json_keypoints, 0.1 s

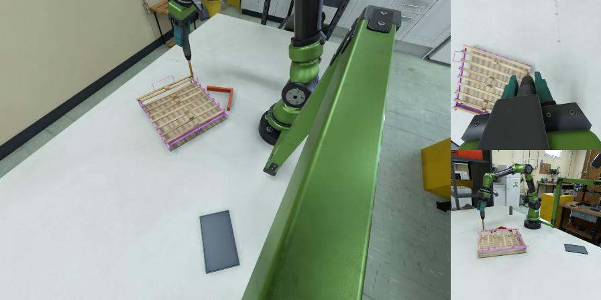R 481 -48 219, 32 2 -95, 8 -100 1, 35. Camera 12 444 528, 23 -41 -88, -87 -49 0
{"arm": {"points": [442.9, -50.4, 332.6, 478.9, -20.9, 218.6, 483.2, -75.7, 219.1]}}

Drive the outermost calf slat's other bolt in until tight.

{"arm": {"points": [443.7, -50.4, 334.3, 480.6, -38.7, 220.3, 482.2, -58.7, 220.5]}}
